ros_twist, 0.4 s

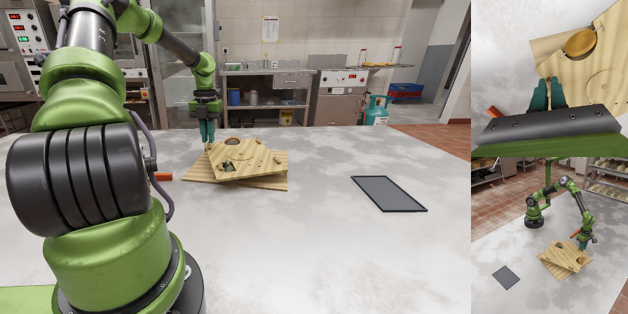R 502 -52 66, 0 0 -100, -26 -96 0, 12. Camera -174 -122 314, 90 -2 -43, -3 -100 -1

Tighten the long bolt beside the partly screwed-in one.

twist: {linear: {x: 0.003, y: 0.000, z: -0.002}, angular: {x: 0.00, y: 0.00, z: 0.00}}
gripper: {position: 0.012}
